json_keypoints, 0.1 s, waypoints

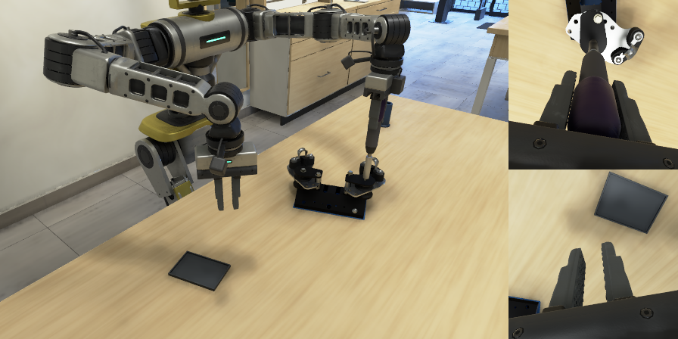R 468 -340 180, 0 0 -100, -65 -76 0, 18. L 585 55 257, 0 0 -100, -11 99 0, 35. Base. Camera 919 -796 638, -55 66 -51, 77 64 0
{"right": {"points": [467.4, -339.8, 300.4, 480.4, -325.1, 180.5, 455.3, -354.2, 180.4]}, "left": {"points": [585.3, 54.5, 377.0, 582.5, 81.6, 257.0, 588.5, 27.4, 257.0]}, "base": [0.0, 0.0, 0.000]}

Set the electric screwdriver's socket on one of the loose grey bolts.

{"right": {"points": [466.5, -338.9, 300.2, 480.5, -325.0, 180.3, 455.6, -354.2, 180.2]}, "left": {"points": [585.2, 54.2, 373.6, 582.7, 76.3, 253.6, 587.5, 32.0, 253.6]}, "base": [0.5, 0.0, 0.000]}
